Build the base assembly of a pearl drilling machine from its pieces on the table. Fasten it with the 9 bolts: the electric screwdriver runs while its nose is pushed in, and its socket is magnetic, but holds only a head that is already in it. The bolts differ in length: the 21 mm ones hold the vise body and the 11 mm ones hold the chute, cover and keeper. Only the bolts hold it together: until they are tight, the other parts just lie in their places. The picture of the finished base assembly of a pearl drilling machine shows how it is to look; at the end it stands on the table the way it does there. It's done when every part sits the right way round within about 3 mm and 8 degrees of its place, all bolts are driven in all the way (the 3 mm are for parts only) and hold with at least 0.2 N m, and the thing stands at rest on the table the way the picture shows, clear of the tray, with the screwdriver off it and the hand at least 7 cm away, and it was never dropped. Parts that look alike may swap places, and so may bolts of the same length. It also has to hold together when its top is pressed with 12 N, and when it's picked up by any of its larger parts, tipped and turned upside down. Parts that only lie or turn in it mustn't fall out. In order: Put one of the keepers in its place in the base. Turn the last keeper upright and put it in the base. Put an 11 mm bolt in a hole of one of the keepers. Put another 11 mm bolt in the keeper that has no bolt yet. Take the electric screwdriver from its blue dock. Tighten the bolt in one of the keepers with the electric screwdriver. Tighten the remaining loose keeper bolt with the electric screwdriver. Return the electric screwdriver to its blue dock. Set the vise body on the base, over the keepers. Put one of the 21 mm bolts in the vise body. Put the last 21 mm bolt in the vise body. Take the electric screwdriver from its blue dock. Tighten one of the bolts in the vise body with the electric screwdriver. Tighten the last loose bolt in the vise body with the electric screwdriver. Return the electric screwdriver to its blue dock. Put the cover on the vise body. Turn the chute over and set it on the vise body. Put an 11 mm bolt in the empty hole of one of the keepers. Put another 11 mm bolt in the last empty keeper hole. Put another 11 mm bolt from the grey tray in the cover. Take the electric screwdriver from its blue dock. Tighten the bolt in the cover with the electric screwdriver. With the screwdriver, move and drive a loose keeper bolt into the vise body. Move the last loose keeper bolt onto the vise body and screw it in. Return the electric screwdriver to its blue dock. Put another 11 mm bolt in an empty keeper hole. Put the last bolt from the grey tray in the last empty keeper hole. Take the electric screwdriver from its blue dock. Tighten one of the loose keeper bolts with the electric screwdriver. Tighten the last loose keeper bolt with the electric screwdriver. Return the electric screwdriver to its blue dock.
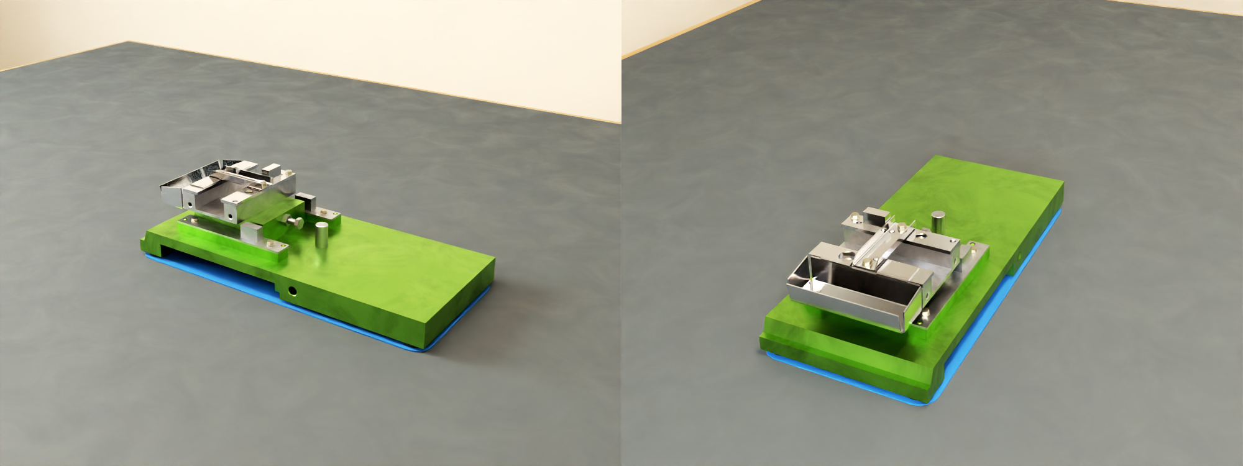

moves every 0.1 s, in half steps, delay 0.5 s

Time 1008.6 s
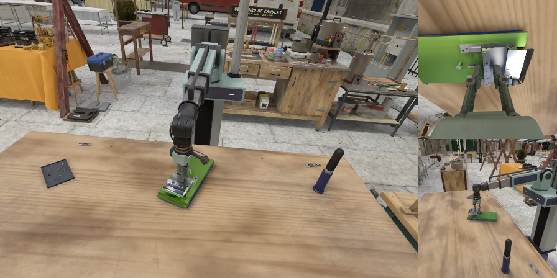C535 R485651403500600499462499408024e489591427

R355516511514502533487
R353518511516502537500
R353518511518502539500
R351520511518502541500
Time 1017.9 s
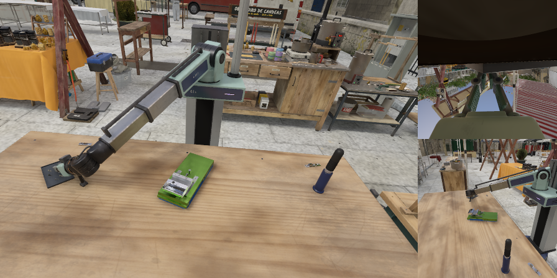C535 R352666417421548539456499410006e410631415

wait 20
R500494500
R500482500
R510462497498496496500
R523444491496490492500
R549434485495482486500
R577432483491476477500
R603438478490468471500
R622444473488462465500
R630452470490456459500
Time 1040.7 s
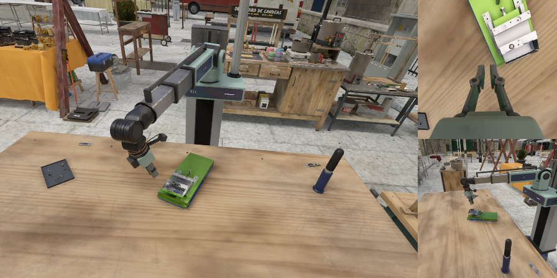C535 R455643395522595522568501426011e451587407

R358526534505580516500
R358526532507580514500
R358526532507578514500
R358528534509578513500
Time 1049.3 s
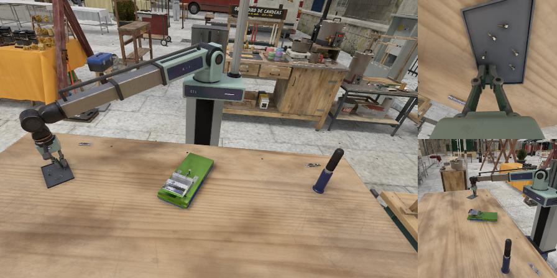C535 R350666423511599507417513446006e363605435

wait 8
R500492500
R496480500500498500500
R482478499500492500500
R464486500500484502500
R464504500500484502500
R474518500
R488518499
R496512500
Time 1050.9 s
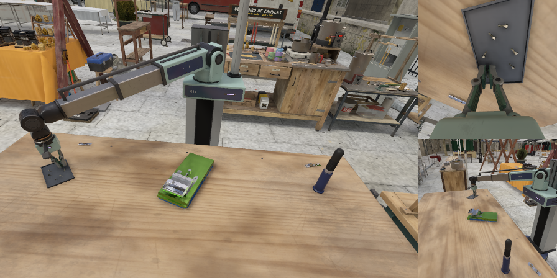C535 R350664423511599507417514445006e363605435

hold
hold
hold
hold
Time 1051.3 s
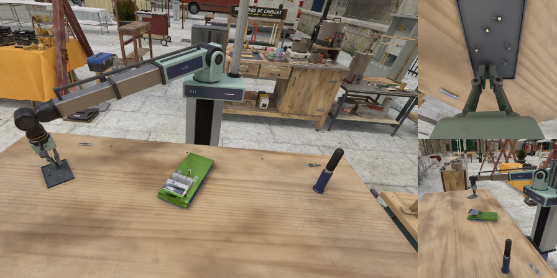C535 R345665423510599508422513439006e359605434

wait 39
R500500500500500500515
R500500500500500500505
hold
hold
hold
hold
hold
hold
hold
R500494500
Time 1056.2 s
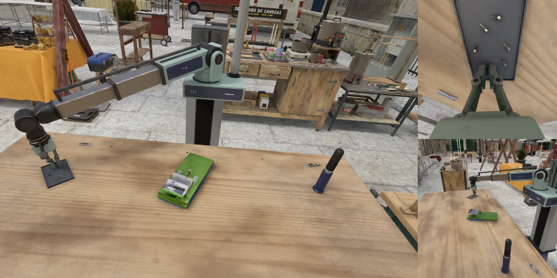C535 R345665423510599508422513439006e359605434

R500484500
R502474498506498506500
R504470494515498515500
R511476489528496528500
R515484485540494540500
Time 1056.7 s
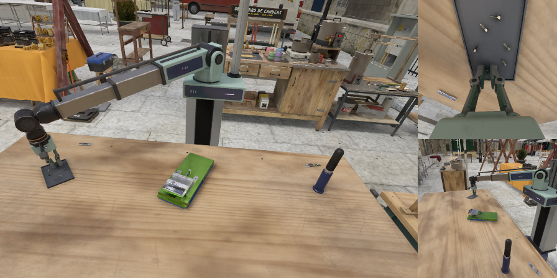C535 R345665423510599508422513439011e359605434

R519494481549492551500
R519498481555492557500
R517500479559494558500
R517500479559494558500
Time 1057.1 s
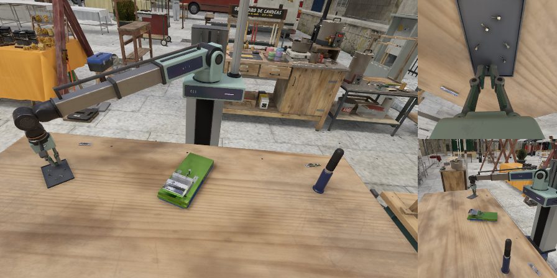C535 R345662423506599512422512439011e360602433

R517502479555496555500
R517502479547496549500
R517502481540498542500
R515502483534498534500
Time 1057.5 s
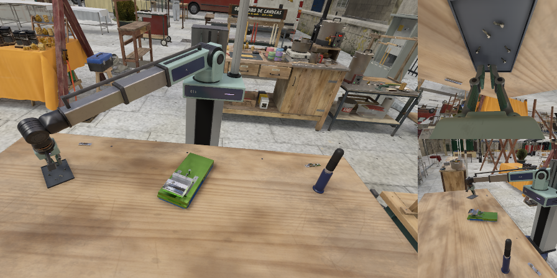C535 R349661420476588541421507439011e379607415

R513502487526500528500
R511500489521500521500
R509500490513500513500
R504500494
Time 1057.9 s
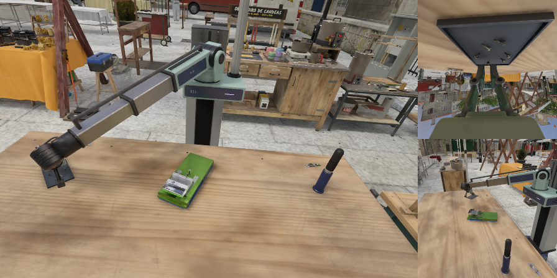C535 R351661417455567560421503438011e390616404

hold
hold
hold
hold
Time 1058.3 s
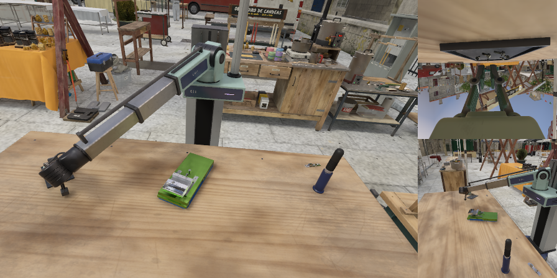C535 R353661415446550568421500438011e396626397

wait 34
R498500504
R491502510
R481504521
R470506534500502500500
R466510540
R468514540500504500500
R474518531
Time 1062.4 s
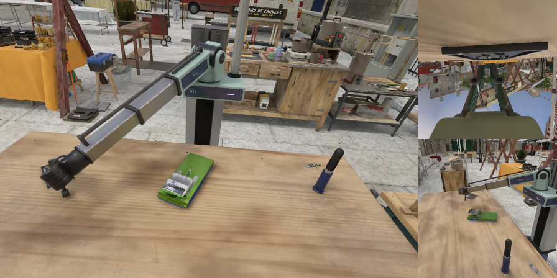C535 R353661414445548569422500438011e397628395

R483520519
R492518508
hold
R500506500
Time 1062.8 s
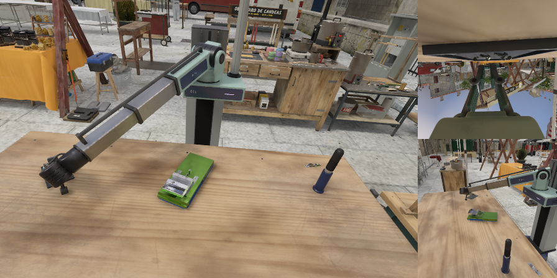C535 R350662419446548569421500439011e394629399

hold
R500504500500500500494
R500504500500500500494
R500504500500500500494
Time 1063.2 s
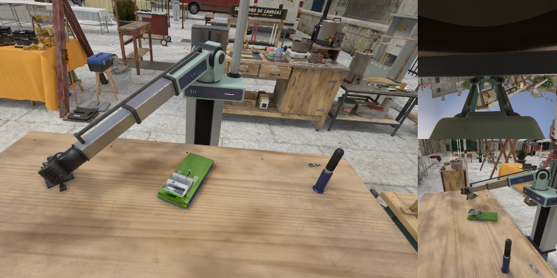C535 R346665423447548570420500440011e391631402

R500504500500500500493
R500500498
hold
hold
R500504500
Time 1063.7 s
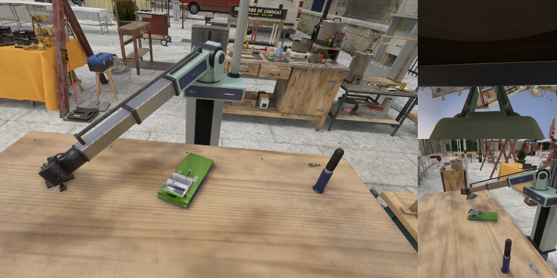C535 R346666423447547570420500440007e391632402

hold
hold
hold
hold
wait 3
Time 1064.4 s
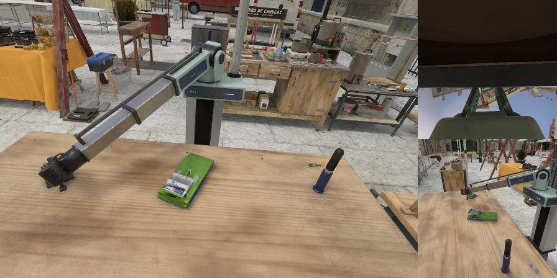C535 R346666422447547570420500440006e391632402

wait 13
R500502500
R500494500
R500480500
R512460499496500498500
R528440496492502496500
R560432494486506491500
R591434491483508487500
R617442491477510483500
R631448488473512480500
R639456486469514478500
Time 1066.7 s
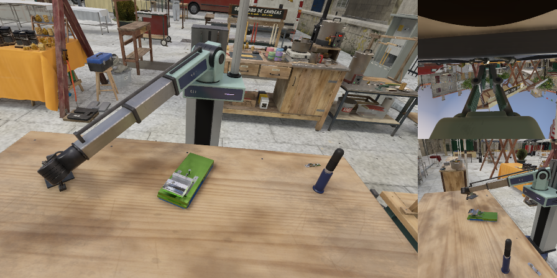C535 R347662422447548570420500440006e391630402

R641462484467516478500
R645468483463516478500
R647472483461518476500
R651474483459518476500
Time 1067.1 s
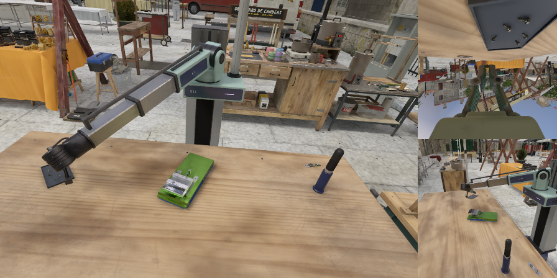C535 R361652421453558566418499443006e399616403

R651476483457518475500
R651478481455518477500
R651480481453518477500
R649484481451520479500
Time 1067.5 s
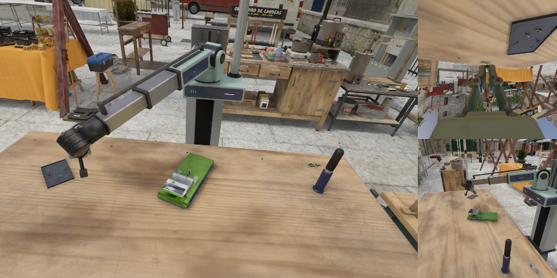C535 R383646418466574557414499450006e414601406

R650484479451520479500
R650488479451520481500
R652490479453518481500
R652492479453518483500
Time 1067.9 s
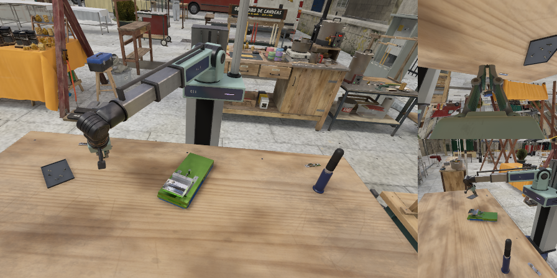C535 R407642415481589541409499458006e428590413

R652494477453516485500
R650494477455516487500
R650496477457516489500
R650500479461516490500
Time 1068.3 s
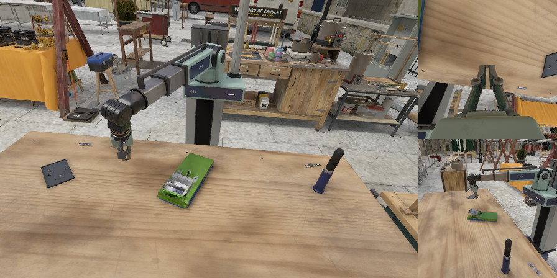C535 R431639412493598518405499468006e443583423

R646504479464514492500
R635508482468512492500
R621512483472508494500
R597522488478506495500
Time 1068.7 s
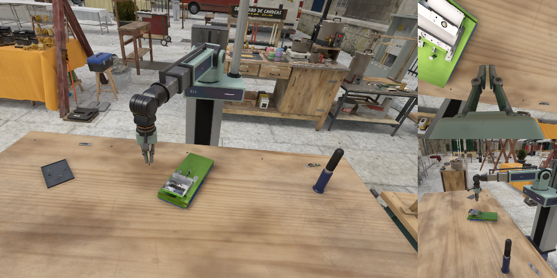C535 R457638408501600490402499478006e465580437

R573532490486504497500
R544536495492504498500
R522534497
R508524498
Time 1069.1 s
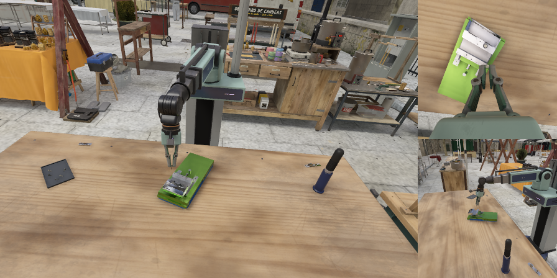C535 R477639406503597474401499485006e478582443

R502514500
hold
hold
hold
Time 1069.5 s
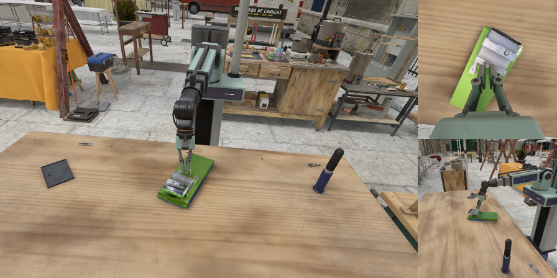C535 R488643404504594467401500487006e489586447

hold
hold
hold
hold
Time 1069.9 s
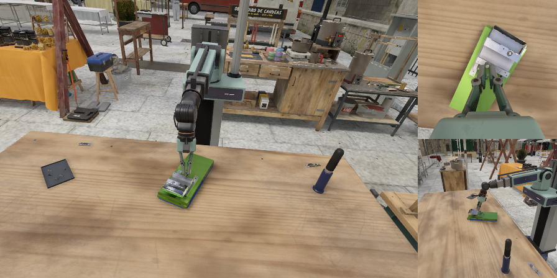C535 R489646404504594466401500488006e490589447

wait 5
R500504500
R500506498
R500510498
R500510498
R500510500
R500510500
R500508500
R500506500
R500506500
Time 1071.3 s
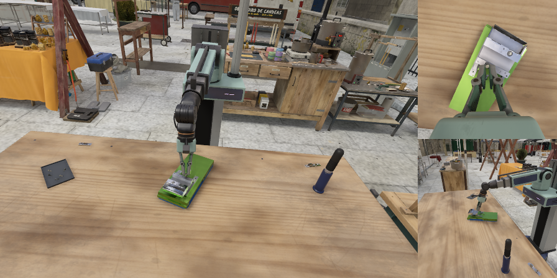C535 R489647404504594466401500488006e490589447

R500506500500500500500
hold
hold
hold
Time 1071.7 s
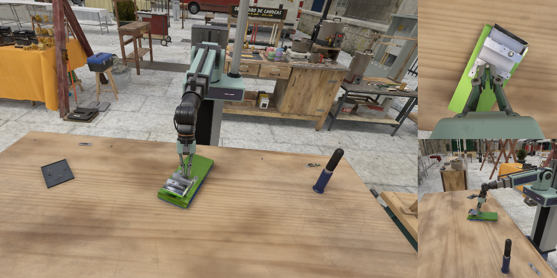C535 R489648404504594466401500488006e490591447

hold
hold
hold
hold
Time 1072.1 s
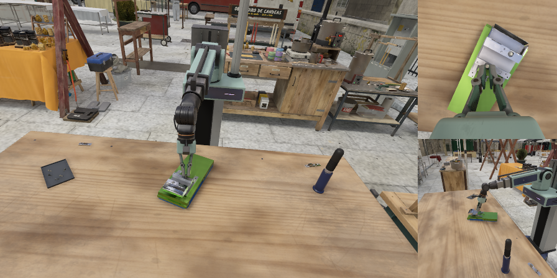C535 R489648404504594465401500488006e490591447

hold
R500502500
R500500502
hold
R500502502
hold
R498502500
hold
R498502498
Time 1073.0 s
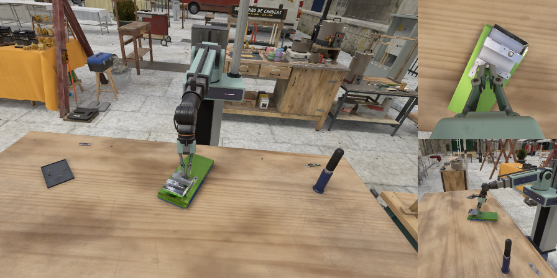C535 R489648404504594466401500488006e490591447

hold
R500502496
hold
R502502496
R502502496
hold
R502502498
R502502500
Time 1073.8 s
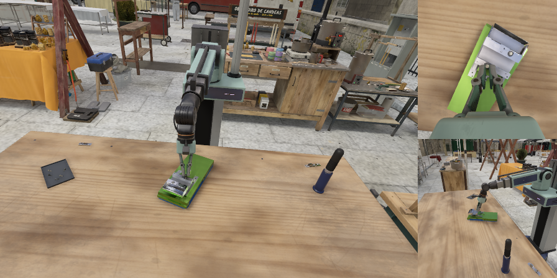C535 R489648404504594466401500488006e490591447

hold
R502502502
R502502504
hold
R500502504
